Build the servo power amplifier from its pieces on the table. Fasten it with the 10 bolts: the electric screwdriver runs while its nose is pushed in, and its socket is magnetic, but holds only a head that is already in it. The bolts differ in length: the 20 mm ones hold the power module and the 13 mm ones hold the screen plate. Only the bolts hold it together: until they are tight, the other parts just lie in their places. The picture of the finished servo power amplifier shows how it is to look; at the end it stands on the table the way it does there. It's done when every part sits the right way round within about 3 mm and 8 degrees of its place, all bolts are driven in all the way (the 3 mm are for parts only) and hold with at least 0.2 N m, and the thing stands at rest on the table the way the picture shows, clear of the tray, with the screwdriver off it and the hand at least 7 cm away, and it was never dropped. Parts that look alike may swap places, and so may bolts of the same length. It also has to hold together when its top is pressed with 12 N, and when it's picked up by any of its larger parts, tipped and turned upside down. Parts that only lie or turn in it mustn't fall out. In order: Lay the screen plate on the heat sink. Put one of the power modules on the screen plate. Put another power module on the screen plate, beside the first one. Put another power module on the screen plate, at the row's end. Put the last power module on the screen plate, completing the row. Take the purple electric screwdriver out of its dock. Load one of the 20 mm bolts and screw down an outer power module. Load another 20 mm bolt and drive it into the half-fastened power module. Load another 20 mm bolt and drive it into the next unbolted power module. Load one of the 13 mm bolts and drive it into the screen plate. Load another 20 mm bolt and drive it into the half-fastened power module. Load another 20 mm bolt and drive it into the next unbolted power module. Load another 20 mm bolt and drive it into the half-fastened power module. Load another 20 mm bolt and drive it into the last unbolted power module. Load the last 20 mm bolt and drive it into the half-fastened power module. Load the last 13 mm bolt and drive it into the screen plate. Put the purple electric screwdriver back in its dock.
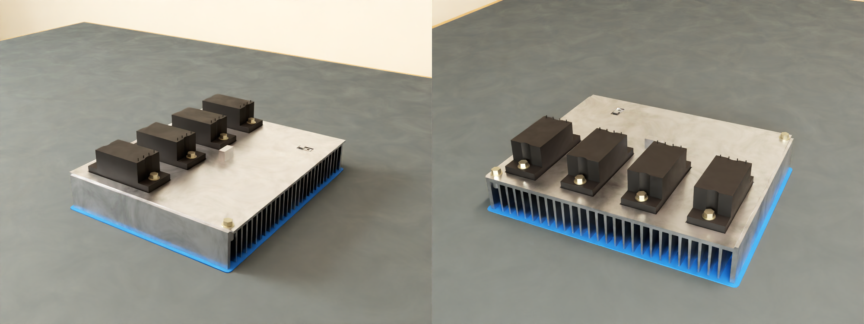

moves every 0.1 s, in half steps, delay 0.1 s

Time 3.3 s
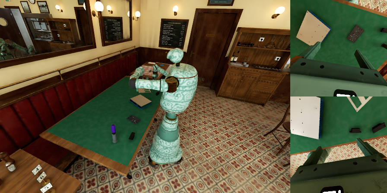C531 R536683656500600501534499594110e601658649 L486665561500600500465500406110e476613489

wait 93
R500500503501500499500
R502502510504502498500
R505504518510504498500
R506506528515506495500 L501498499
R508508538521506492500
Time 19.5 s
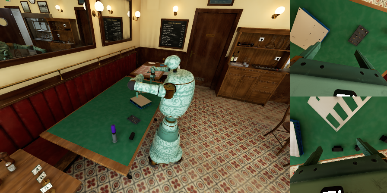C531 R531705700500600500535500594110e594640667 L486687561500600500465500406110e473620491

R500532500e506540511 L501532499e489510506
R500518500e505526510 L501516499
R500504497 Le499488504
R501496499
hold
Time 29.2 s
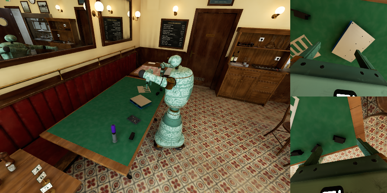C531 R579706769500600500547500588110e639647728 L516695637500600500453500412110e493621569

B501495498
B502490497
B504480494
B505471491
B507464489
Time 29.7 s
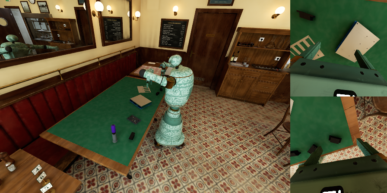C531 R584705776500600501548499588110e643647734 L519695645500600500452500413110e495621577

B508457487
B509451486
B510447485
B510445484
B509446484
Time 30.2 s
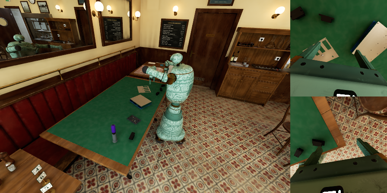C531 R603706803500600500553500585110e658647756 L530695675500600500447500415110e502621607

B509448484
B509451485
B508457487
B507464489
B505472492
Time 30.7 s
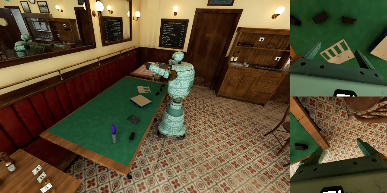C531 R623706828500600500557500582110e676647779 L544695705500600500442500418110e512621639

B503481495
B502490497
hold
hold
hold
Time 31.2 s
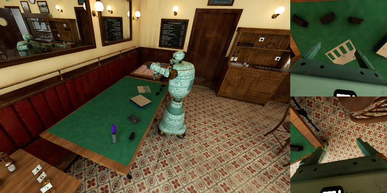C531 R628705834500600500558500581110e682647787 L547695712500600500441500419110e516621650

hold
hold
hold
hold
hold
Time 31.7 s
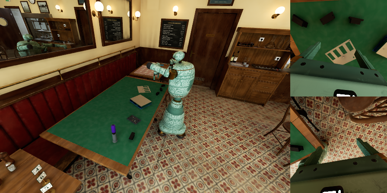C531 R628705834500600500558500581110e682647786 L547695712500600500441500419110e516621650

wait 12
L500500500500500500490
L493500502500502500500
L480500503500506500474
L463504507500512500500
L447510510500518500476
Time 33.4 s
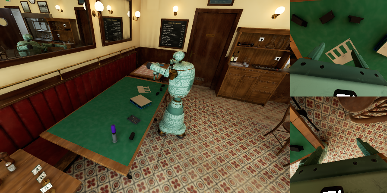C531 R628705834500600500558500581110e682647786 L545695713500600500440500420075e515622649

L430516513500524500500
L418522516500528500477
L414528515501528501500
L416532514501528501500
L418540514501530501500
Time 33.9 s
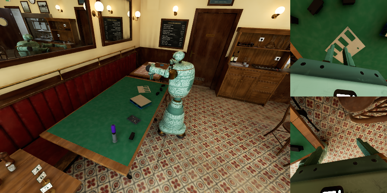C531 R628705834500600500558500581110e682647786 L526700716500600500423500436027e513631647

L423550515501530501500
L427558516501530501500
L432564513501530501503
L441568513501528501500
L448570511501528501497
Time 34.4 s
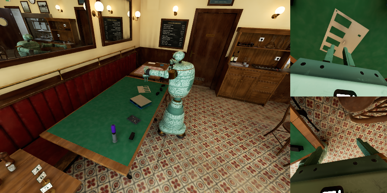C531 R628705834500600500558500581110e682647786 L505714720501600500408501460029e514645650

L463570510500526503500
L476570508502520504500
L487558505503514503500
L494542503501508501500
L499526501
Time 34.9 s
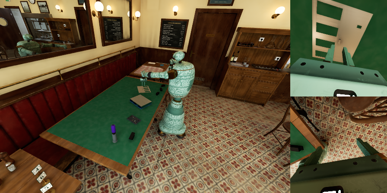C531 R628705834500600500558500581110e682647786 L496733722501600500402501480026e522658658

L500516500
hold
L501502501501500501500
hold
hold
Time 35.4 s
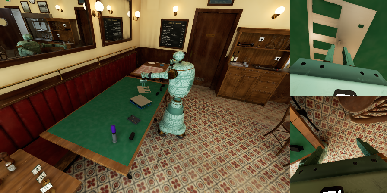C531 R628705834500600500558500581110e682647786 L495737723500600500402500482026e523660660

hold
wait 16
L500504497
L500510497
L500522497
L501530496
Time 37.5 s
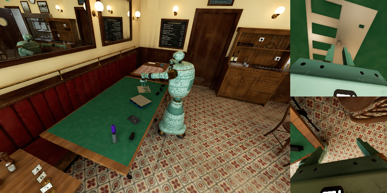C531 R628705834500600500558500581110e682647786 L495739722500600500402500482026e524661660

L501536496
L499536499
L500530500
L500522500
L499514499
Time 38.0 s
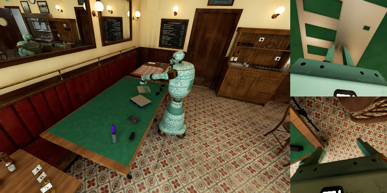C531 R628705834500600500558500581110e682647786 L495748722500600500402500482026e529666664

L501508499
hold
hold
hold
L499498499500500500474
hold
